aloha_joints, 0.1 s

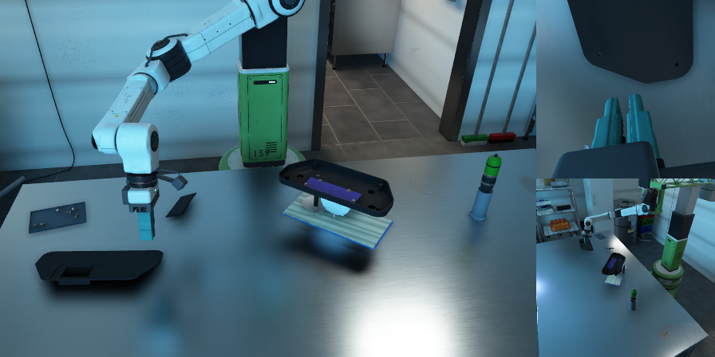R joints 74 69 -87 57 -107 67 -100, 835 -388 115, 24 -3 -97, -96 11 -24, 9. Torso joints 491. Base. Camera 1739 -232 844, -83 12 -55, 14 99 0
[1.286, 1.196, -1.526, 0.988, -1.871, 1.164, -1.741, 0.10, 0.491, 0.000, 0.000, 0.000]

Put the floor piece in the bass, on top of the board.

[1.287, 1.196, -1.526, 0.988, -1.871, 1.164, -1.741, 0.10, 0.491, 0.000, -0.047, 0.000]
